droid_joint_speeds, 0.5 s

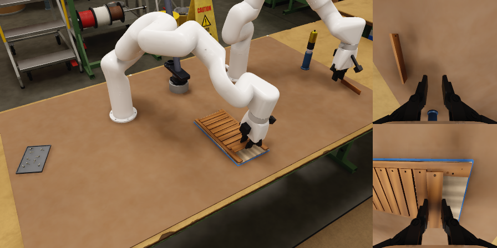R joints 31 42 2 84 6 65 -62, 539 6 52, -22 -1 -97, 97 2 -22, 24. L joints -13 18 -31 121 14 44 -62, 422 669 88, 1 0 -100, -16 -99 0, 28. Camera 1213 -668 900, -67 39 -64, 51 86 -1

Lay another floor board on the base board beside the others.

[-0.01, 0.02, 0.01, 0.04, 0.02, -0.06, -0.02, 0.79, -0.34, 0.37, 0.07, -0.42, 0.18, 0.10, -0.34, 0.69]
